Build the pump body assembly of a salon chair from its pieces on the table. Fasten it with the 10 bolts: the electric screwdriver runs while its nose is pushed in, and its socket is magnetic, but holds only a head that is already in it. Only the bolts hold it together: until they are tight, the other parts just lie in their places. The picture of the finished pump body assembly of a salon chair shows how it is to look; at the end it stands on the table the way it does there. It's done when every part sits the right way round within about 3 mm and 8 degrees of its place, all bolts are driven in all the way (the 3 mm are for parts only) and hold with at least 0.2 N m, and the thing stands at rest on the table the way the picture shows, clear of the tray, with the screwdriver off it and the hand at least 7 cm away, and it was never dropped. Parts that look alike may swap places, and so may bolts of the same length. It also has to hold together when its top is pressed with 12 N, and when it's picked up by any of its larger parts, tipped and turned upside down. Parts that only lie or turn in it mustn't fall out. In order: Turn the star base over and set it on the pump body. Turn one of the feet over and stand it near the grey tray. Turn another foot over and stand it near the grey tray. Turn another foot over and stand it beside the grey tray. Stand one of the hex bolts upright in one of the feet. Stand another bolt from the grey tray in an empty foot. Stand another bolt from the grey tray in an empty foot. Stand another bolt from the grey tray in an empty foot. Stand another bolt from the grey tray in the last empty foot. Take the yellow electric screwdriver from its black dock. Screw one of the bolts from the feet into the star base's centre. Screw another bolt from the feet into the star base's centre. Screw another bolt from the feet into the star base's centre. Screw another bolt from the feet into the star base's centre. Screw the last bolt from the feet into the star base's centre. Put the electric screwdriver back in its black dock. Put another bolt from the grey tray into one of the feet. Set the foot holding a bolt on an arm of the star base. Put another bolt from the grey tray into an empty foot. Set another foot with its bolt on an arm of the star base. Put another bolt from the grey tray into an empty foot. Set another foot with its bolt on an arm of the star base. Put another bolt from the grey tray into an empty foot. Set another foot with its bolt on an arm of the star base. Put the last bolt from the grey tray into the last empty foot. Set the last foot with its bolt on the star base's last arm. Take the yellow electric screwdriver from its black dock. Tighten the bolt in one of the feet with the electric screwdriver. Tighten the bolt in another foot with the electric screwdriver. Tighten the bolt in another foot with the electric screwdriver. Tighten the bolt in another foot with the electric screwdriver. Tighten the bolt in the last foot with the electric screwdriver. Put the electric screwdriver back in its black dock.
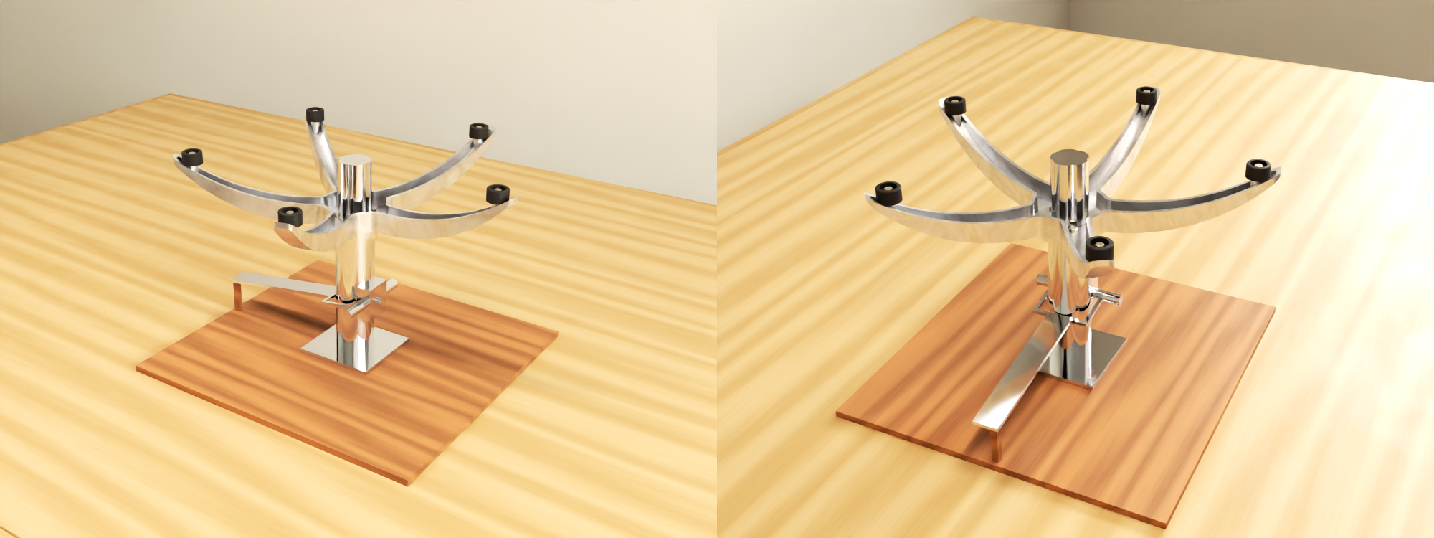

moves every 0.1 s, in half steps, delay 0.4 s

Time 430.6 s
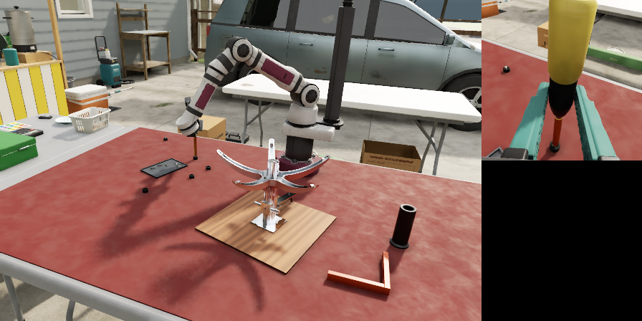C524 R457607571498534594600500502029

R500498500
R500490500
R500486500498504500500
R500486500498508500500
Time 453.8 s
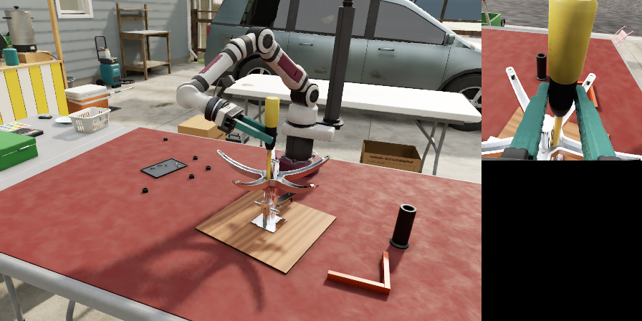C524 R523574452587534465463500407029

hold
hold
hold
hold
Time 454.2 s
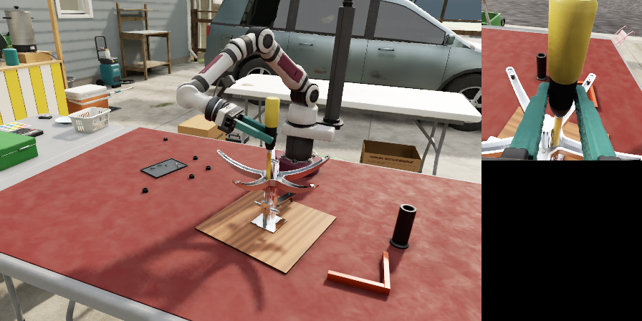C524 R523575452587534465463500407029

hold
hold
hold
hold
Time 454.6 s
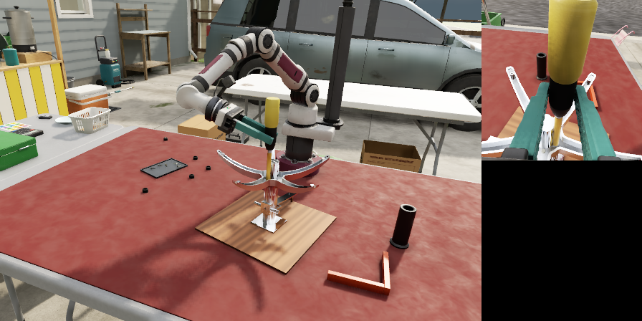C524 R523575452587534465463500407029

R502508500
hold
hold
hold
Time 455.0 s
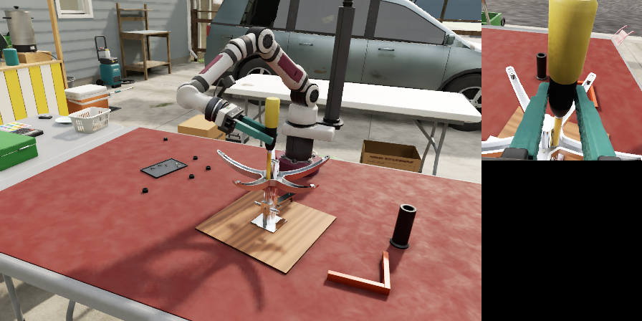C524 R523575452587534465463500407029

hold
hold
hold
hold
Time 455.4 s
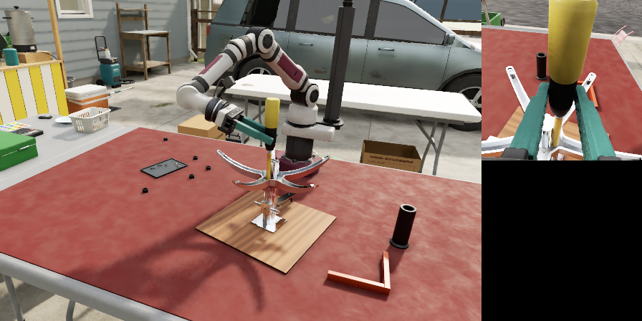C524 R523575452587534465463500407029

R502508499
hold
hold
hold
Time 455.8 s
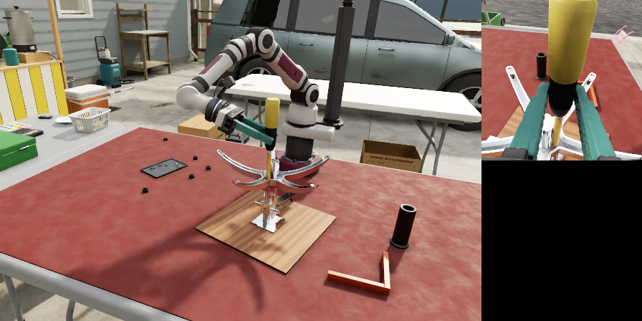C524 R523575452587534465463500407029

hold
hold
hold
R500506500
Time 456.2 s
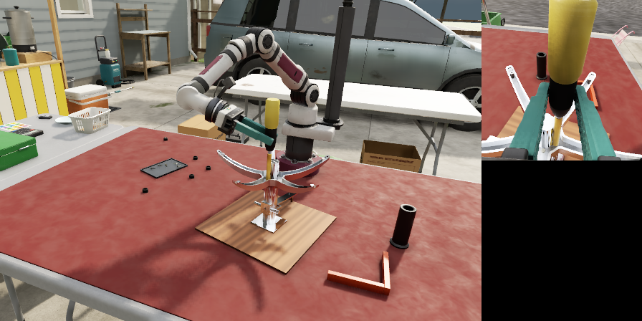C524 R523575452587534465463500407029

hold
hold
hold
R502508499
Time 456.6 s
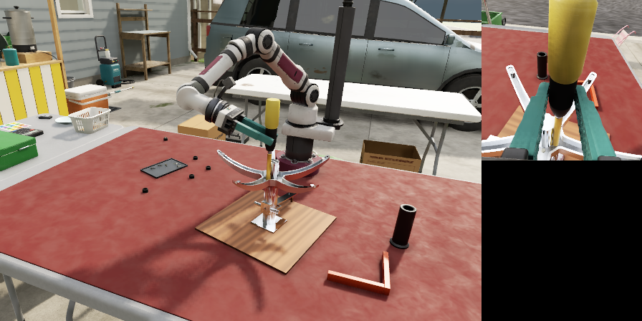C524 R523575452587534465463500407029

hold
hold
R502506500
hold
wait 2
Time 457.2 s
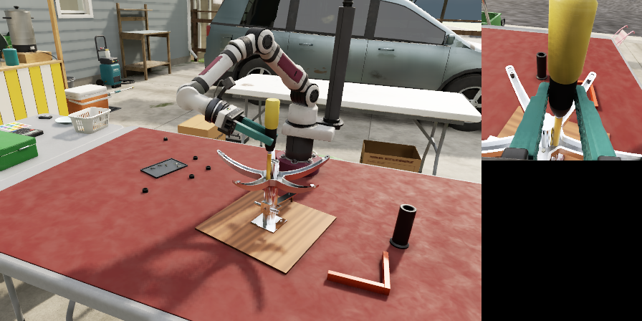C524 R523576452587534465463500407029

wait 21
R500502498
R500500498
R502496500
R502492500
R500490498
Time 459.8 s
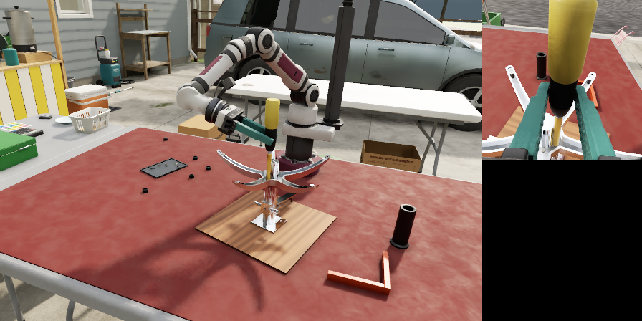C524 R523576452587534465463500407029

R499484498
R499478498
R500470500
R500454500
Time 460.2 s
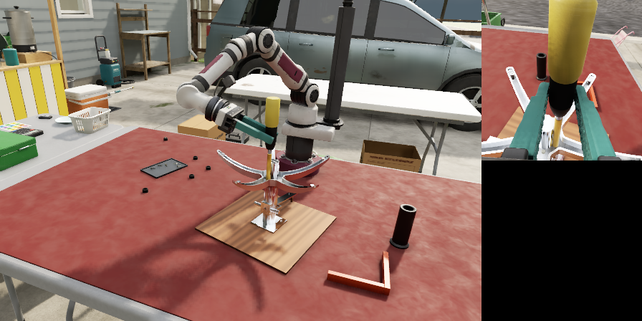C524 R523575452587534465463500407029

R500442502
R497446505
R493456511
R486470523500502500500
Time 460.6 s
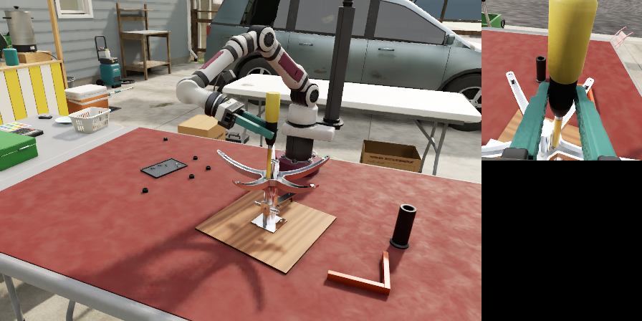C524 R523570452587534465463500407029

R476482537500504500500
R465498555500508498500
R456506569500512498500
R447516579500520500500
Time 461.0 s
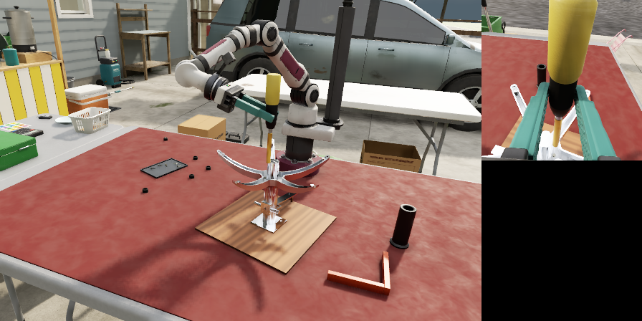C524 R522561453587534465463500407029

R444520583500528500500
R449522580502534500500
R453520573502536500500
R454520567502538500500
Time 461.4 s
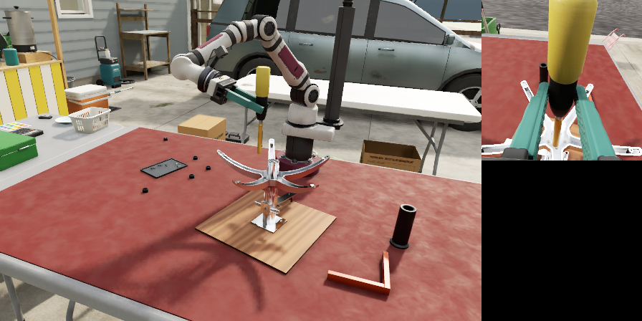C524 R515559464585533459457500410029

R455520563502538500500
R458520561502538500500
R457518563502538500500
R457518563502538500500
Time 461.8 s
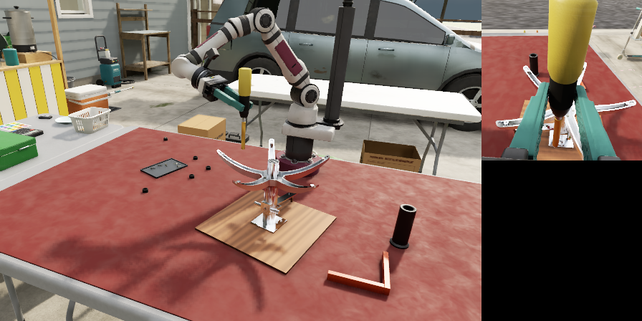C524 R505562479573533440437500423029

R458518561502538500500
R458518561500538500500
R457520563500540500500
R455520563502540500500
